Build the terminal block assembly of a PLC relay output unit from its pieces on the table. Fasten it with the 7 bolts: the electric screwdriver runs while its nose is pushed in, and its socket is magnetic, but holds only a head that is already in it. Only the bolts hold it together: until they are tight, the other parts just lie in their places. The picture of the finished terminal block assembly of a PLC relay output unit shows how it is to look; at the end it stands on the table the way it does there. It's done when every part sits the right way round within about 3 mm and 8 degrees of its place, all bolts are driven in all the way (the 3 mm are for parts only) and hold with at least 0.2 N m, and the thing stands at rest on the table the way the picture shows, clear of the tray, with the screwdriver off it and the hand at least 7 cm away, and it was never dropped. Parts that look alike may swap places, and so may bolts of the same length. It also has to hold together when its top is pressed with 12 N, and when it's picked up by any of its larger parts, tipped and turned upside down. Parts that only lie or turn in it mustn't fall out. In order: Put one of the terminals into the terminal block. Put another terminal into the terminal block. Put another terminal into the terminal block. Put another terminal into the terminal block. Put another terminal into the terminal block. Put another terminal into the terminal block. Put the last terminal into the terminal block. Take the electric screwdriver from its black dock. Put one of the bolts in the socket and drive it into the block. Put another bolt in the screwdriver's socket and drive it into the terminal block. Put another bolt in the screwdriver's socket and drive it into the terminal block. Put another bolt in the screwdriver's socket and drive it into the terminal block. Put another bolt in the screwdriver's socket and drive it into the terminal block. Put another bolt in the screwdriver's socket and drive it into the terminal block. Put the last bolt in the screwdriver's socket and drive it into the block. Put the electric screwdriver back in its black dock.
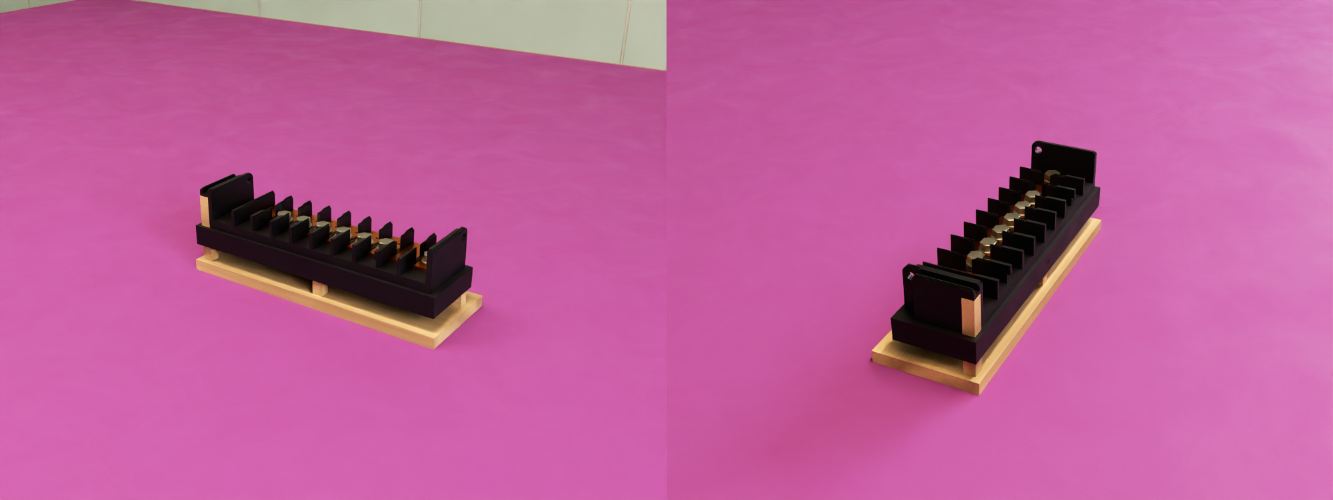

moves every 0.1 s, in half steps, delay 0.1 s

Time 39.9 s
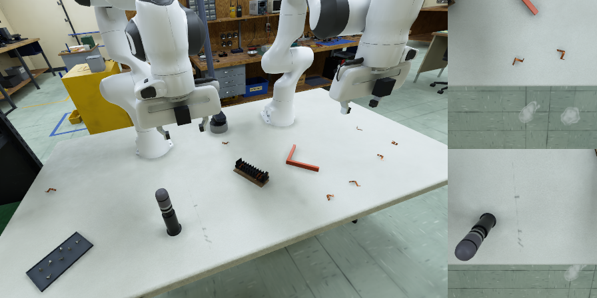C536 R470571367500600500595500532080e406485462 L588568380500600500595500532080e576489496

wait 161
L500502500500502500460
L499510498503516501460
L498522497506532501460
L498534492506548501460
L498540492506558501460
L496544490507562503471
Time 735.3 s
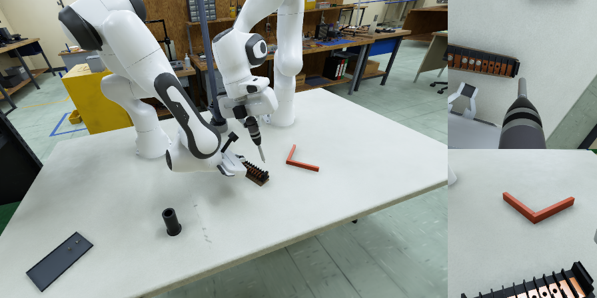C536 R512630412584536541544500410000e423506413 L519592406520597490584478451035e564488502

R504528514 L503518517512490530500
R500526504500498500500 L501510509507494519500
R500516500 L500504504
L501498502501500502500
L500498500
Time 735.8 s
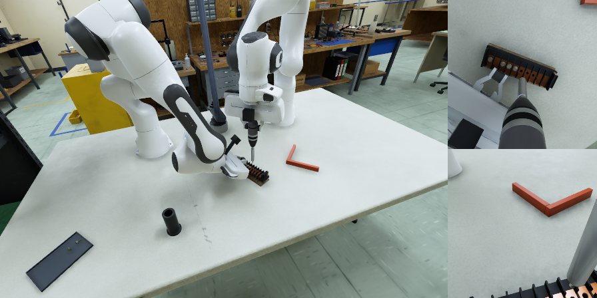C536 R513635415583537542545500411000e425510409 L520596409500600499589499455035e569488502

hold
hold
hold
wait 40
R498506501 L500502500
R498512501 L500510500
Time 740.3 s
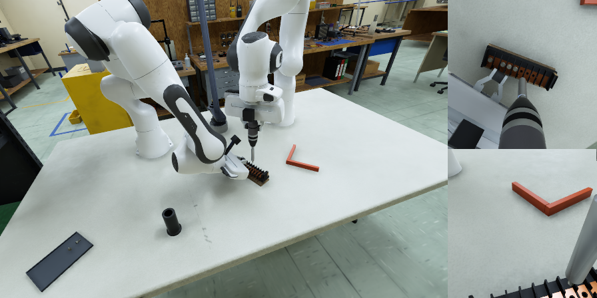C536 R513636415583537542545500411000e425510409 L520596409500600499589499455035e569488502

R498514501498502501500e499512487 L501514502
R500512500 L500516500
R500508500 L500514500
R500508500 L498514501500500500500
L499508498
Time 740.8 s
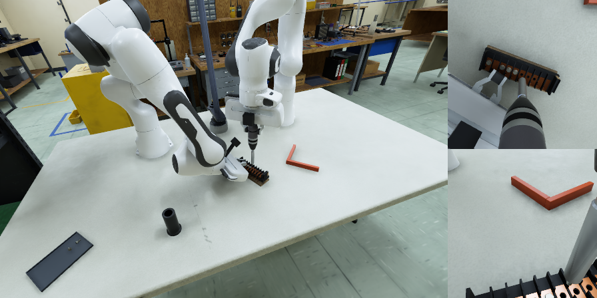C536 R512639415583537541545499411000e425512407 L520601410500600499589500455035e563488502

hold
R500504500501500502500 L500498500
hold
hold
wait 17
L500504500
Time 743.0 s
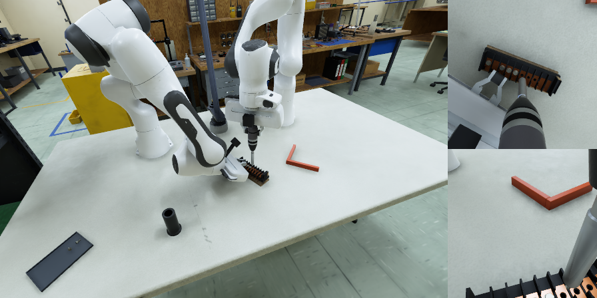C536 R512639415583537541545500411000e425512407 L520601409500600499589500455035e562488502

L498512501
L498514501
L499512498e486504497
L501508497
L500504500
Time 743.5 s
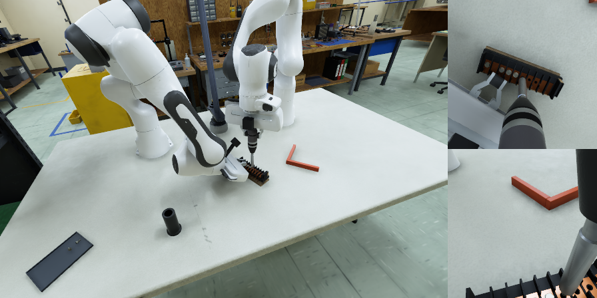C536 R512639415583537541545500411000e425512407 L520604410500600499589499455035e558489502

L500502500
L500504500
L500504500
L502502499
hold
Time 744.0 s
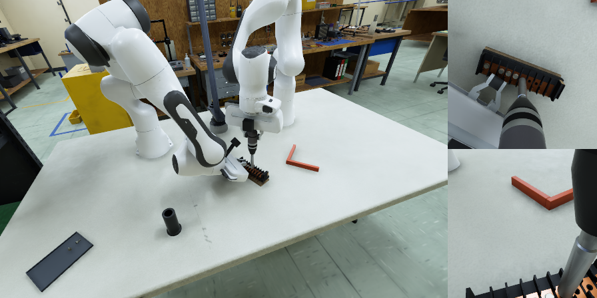C536 R512639415583537541545500411000e425512407 L520605410500600499589499455035e556489501

L500500500
hold
L498500501
L499500498
hold
hold
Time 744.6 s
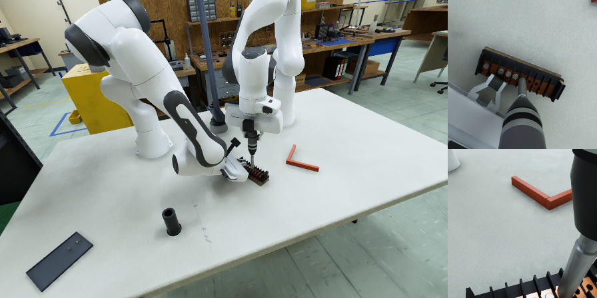C536 R512639415583537541545500411000e425512407 L520606409500600499589499455035e556489501

L500500500
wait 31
L500498500
hold
hold
L500502500
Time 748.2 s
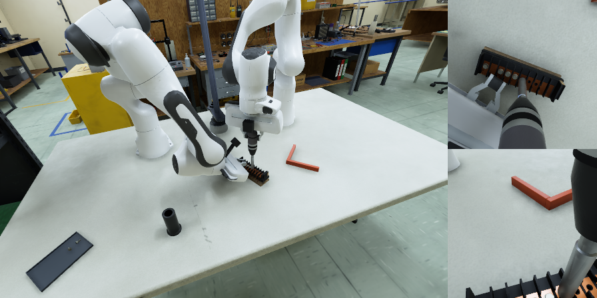C536 R512639415583537541545500411000e425512407 L520606409500600499589499455035e556489501

L500504500
L500504500
hold
L501506502
L501508502
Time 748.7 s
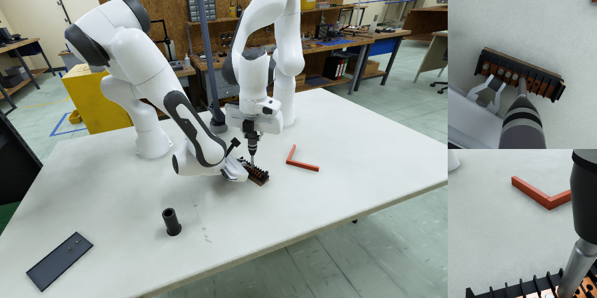C536 R512639415583537541545500411000e425512407 L520606409500600499589500455035e555490501

L500508500
hold
hold
L501506502
hold
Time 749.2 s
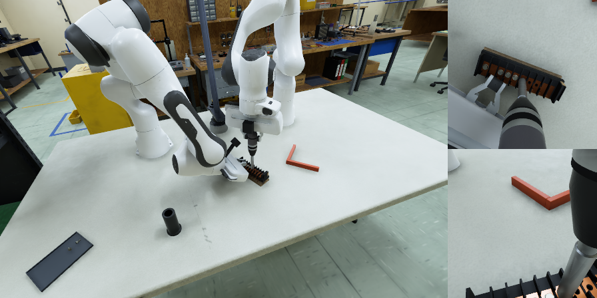C536 R512639415583537541545500411000e425512407 L520607409500600499589499455035e554490501

L501508502
hold
hold
L500506500
hold
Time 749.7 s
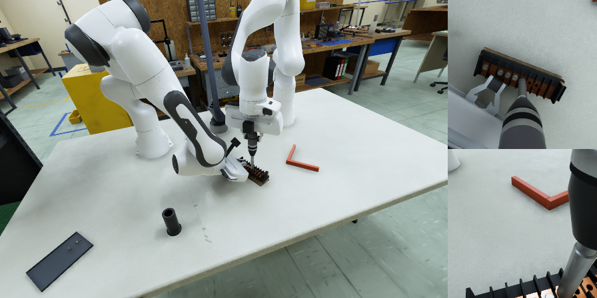C536 R512639415583537541545500411000e425512407 L520607409500600499589500455035e554490501

hold
L501506502
hold
hold
L500506500
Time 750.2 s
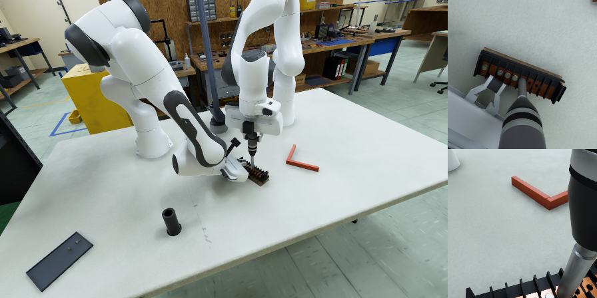C536 R512639415583537541545500411000e425512407 L520607409500600499589499455035e553490501

hold
hold
L501506502
hold
hold
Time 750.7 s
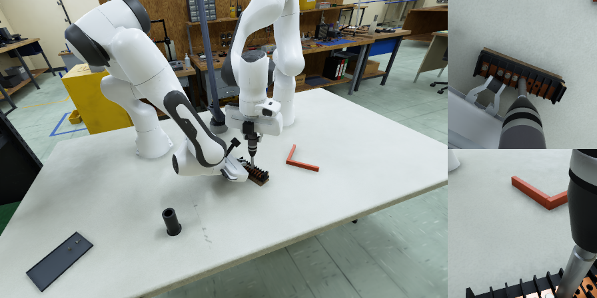C536 R512639415583537541545500411000e425512407 L520608409500600499589499455035e553490501

L501506502
hold
hold
hold
hold
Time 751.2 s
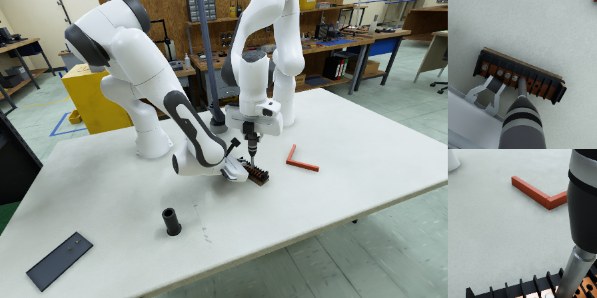C536 R512639415583537541545500411000e425512407 L520608409500600499589499455035e553490501

hold
hold
hold
hold
hold
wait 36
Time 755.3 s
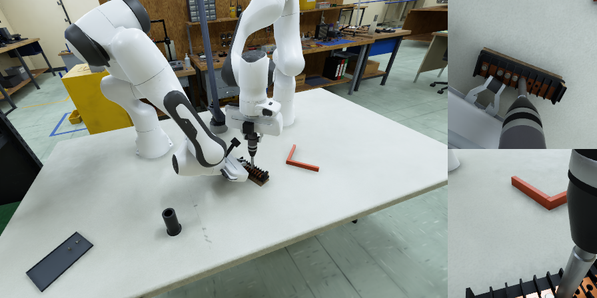C536 R512639415583537541545500411000e425512407 L520608409500600499589499455035e553490501

hold
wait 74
L501500502
L501494502
L501488502
L500484500
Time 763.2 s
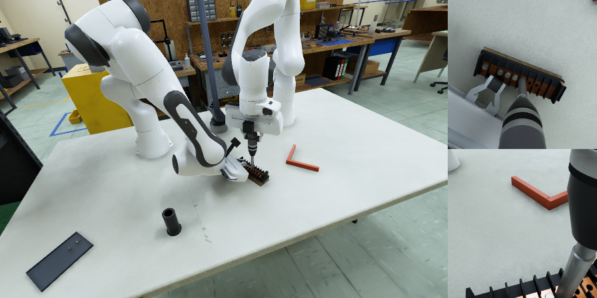C536 R512639415583537541545500411000e425512407 L520607410500600499589499455035e555490501

L500480500
R500502500 L500482500
R500486500 L500482500
R499464498500500500514 L500482500
R493450485500500500510 L499480498
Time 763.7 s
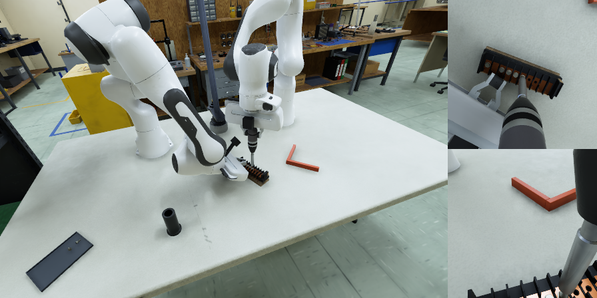C536 R512635415583538541545500411000e424510409 L520602410500600499589499455035e561488502

R481448469 L499478498
R466450448 L499476498
R455448431 L499472498
R447450422 L500470496500498500500
R445450421 L499468494500494500500
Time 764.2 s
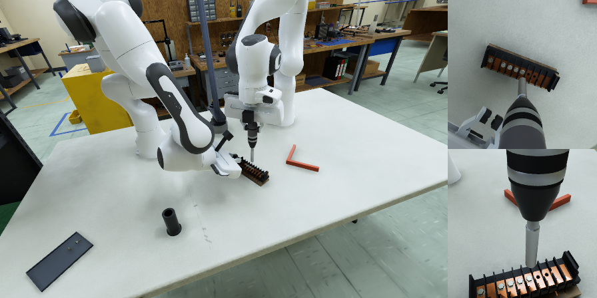C536 R503621401583538541545500410010e416499419 L519596409500600499590499456035e568488502

R440456422 L496466490500492500500
R436462422 L495466489500492500500
R433470422500500500500 L497468488501492502500
R431474423502500503500 L497468488501492502500
R426482426502502508500 L497468488500492500500
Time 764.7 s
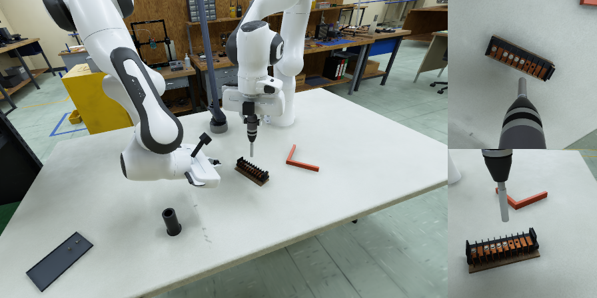C536 R486612380582539541545501410010e409496423 L519587406500600499593500463035e572487502

R421488429503504512500 L496468486500490500500
R418494431503506517500 L496468486500490500500
R417496434505508523500 L496468486500490500500
R413500436503510528500 L495470484500488500500
R411504440503512531500 L496472482500488500500
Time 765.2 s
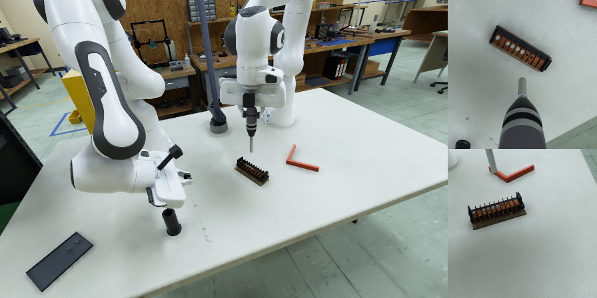C536 R461610360575554537536513408010e404496423 L517579402500600499596500474035e572487502

R409508443505516535500 L495472480500486500500
R406510447504518537500 L495472480500486500500
R404514451504520537500 L495472480500486500500
R403516454501522537500 L495474477499486498500
R401522458500522538500 L493474476500484500500
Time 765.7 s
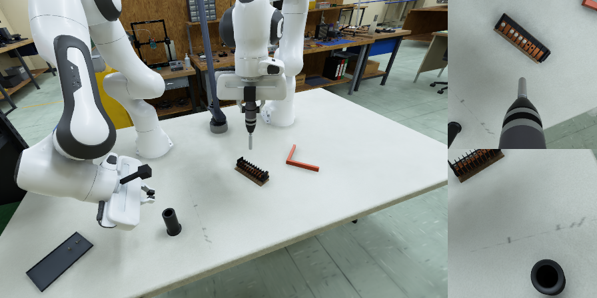C536 R437613348562573529515525404010e401496423 L516572397500600499599500485035e566488502

R401526462500522538500 L493476476500482500500
R402530467500524538500 L495478473500482500500
R399534470500526538500 L495480473500482500500e461508494
R400538475497526537500 L493484474500480500500
R401542481496526535500 L493490474500480500500
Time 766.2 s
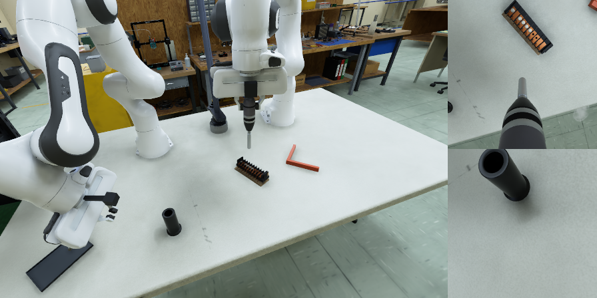C536 R407621339537592516481524405010e399497421 L514567389500600499600500505035e556490501

R403544484495526534500 L493494476499484498500
R404550486494526532500 L495498477499484498500
R407556489494526532500e488520472 L496502479500486500500
R409562493494526532500 L496506482500488500500
R412562495492524529500 L496508486500490500500
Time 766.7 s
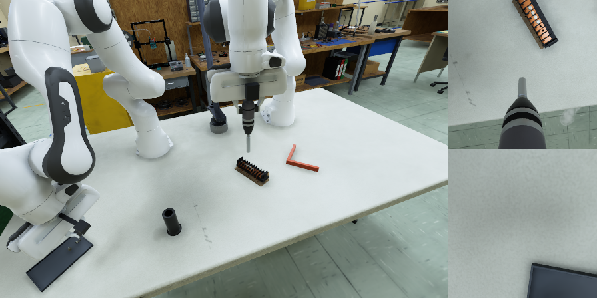C536 R382635336512599506453511412010e396502414 L513568384500600499598500518035e546493498

R419560498492522526500 L497508488500492500500
R436548499495518522500 L498506489500492500500
R455534500496512517500 L498502492
R477518498496506509500 L500500496
R493508500 L499500498500498500500
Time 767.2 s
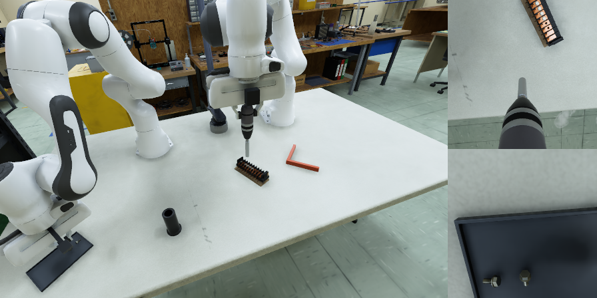C536 R369644336499600501442500419010e396508407 L512569382500600499597500523035e542495496

L500498500
hold
hold
hold
hold
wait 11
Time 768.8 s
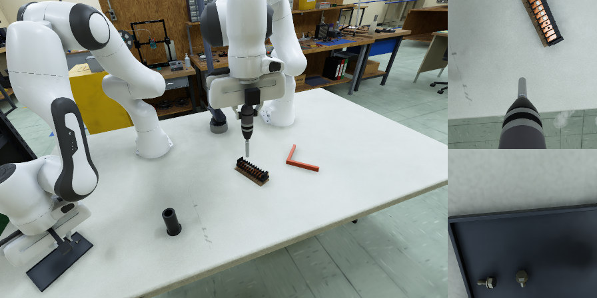C536 R369644336498600501442500419010e396508407 L512569382500600499597500523035e542495496

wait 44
R500502500500498500503
R500506500500490500500
R498512501500482500500
R498514501500484500496
R497516499500490500500
R499514498
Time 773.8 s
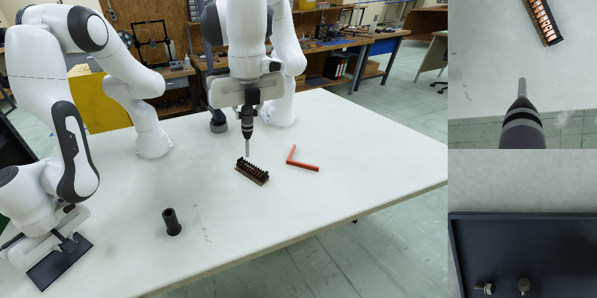C536 R368647336498600501451500413008e395510405 L512569382500600499597500523035e542495496

R500510500
R500506500
R499504498
hold
R500502500
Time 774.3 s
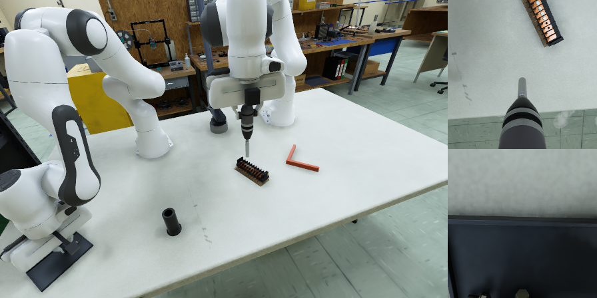C536 R368649335498600501452500412008e395511404 L512569382500600499597500523035e542495496

R500502500500500500492
hold
hold
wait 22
R500498500
R501482502
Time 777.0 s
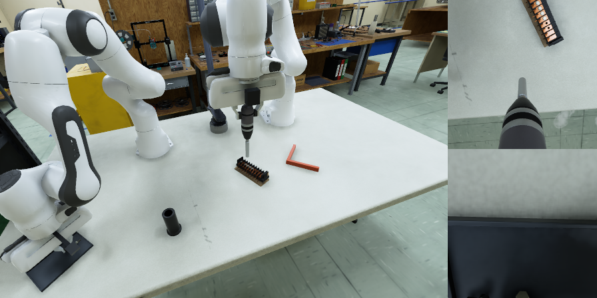C536 R368649336498600501452500412003e395511404 L512569382500600500597500523035e542495496

R501460502
R517446504500496496500
R539448514504492491500
R565452521507488484500
R584456526508486479500
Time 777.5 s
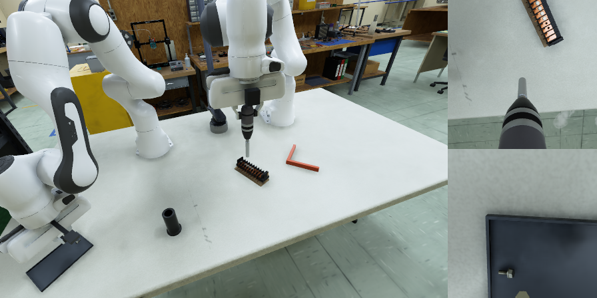C536 R376637338505600503457504410003e396503413 L513569382500600500597500523035e542495496

R593460529507484477500
R597462532508482474500
R598464533507482472500
R598468533507484472500
R600472532505484471500
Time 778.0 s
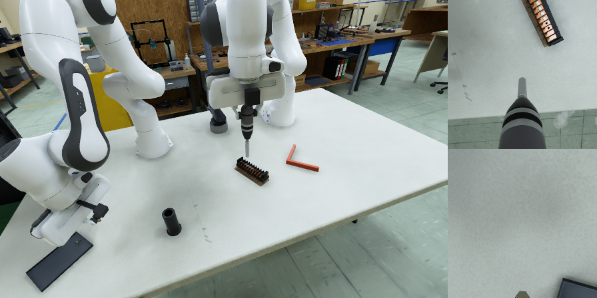C536 R402627346526596510473517405003e399495424 L512569382500600500597500523035e542495496

R602476531504482472500
R604478532503482470500
R605482534503484470500
R605484534502484468500
R604484532501484467500
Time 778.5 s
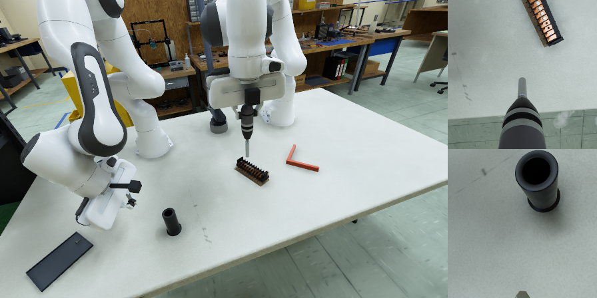C536 R432621356550585518496523403003e403493429 L512569382500600500597500523035e542495496

R604486532501484467500
R605488534501486467500
R605490534499486468500
R603490533498486466500
R604494535498488466500 L500502500
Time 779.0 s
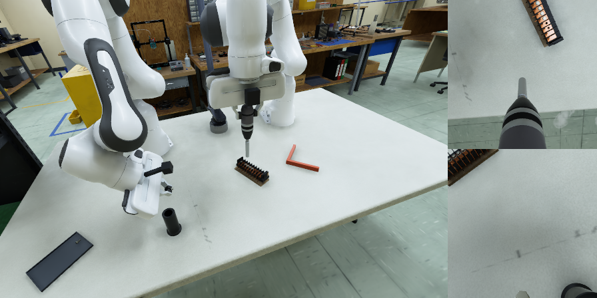C536 R459618364569568525516520403003e407494428 L512569382500600499597500523035e542495496

R604498535498490466500e506514475 L500508500
R605502534495490465500 L501512502
R603504530495492465500 L501512502
R603508533495494465500 L500510500
R601512534493494466500 L500510500
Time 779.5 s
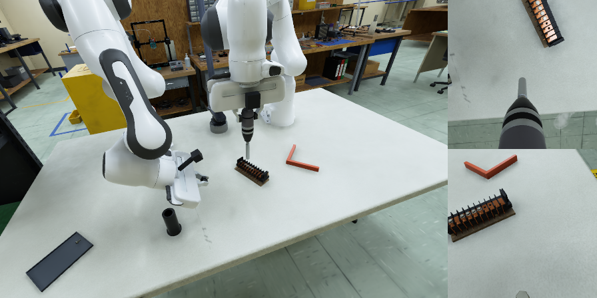C536 R484619372583548529528510404003e409498419 L513572382500600499597500523035e541495496

R595514533496496470500 L500512500
R589514530496496474500 L500512500
R578510524496498482500 L500512500
R566504520498500489500 L499510498
R553498517 L499510498e502500496
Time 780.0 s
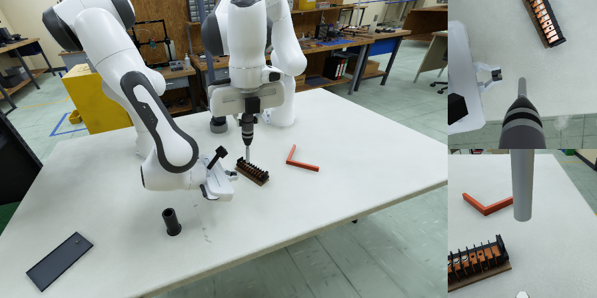C536 R507622380590532530532500405003e414506410 L512576382500600500597500523035e540496496

R542498514 L500510500
R529496508 L502506499
R512498504
hold
hold
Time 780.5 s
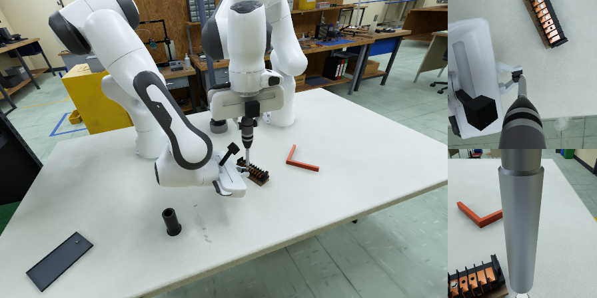C536 R512621382590532530532500405003e417507410 L513577382500600499597500523035e540496495

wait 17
L500500500
L500508500
L498516501
L498516501
L500512500
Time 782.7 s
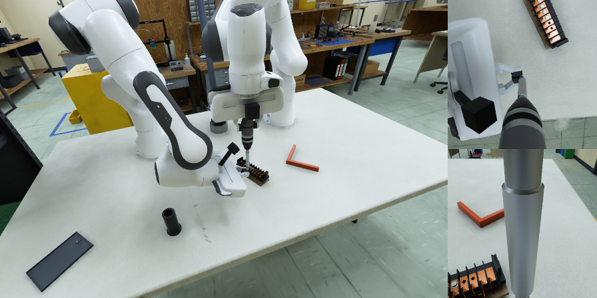C536 R512621382590532530532500405003e417507410 L512580382500600500597500523035e539497495

L502508499
L502504499
hold
L500500500
hold
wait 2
